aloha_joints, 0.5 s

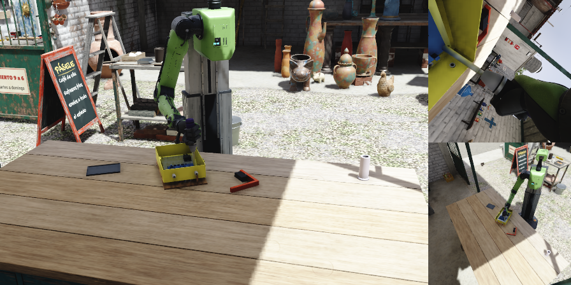R joints -5 20 89 10 -68, 574 -320 956, 83 -56 3, 56 83 6, 0, tips 36 65 102, 20 34 73, 5 34 72, -9 31 67. Torso joints 793. Base. Camera 2178 -753 1590, -88 30 -37, 34 94 -3
[-0.084, 0.355, 1.554, 0.168, -1.184, 0.00, 0.036, 0.065, 0.102, 0.020, 0.034, 0.073, 0.005, 0.034, 0.072, -0.009, 0.031, 0.067, 0.793, 0.000, 0.000, 0.000]

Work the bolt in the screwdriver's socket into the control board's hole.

[-0.114, 0.370, 1.458, 0.405, -1.155, 0.00, 0.034, 0.071, 0.098, 0.022, 0.045, 0.055, 0.006, 0.044, 0.056, -0.009, 0.043, 0.052, 0.792, 0.000, 0.000, 0.000]
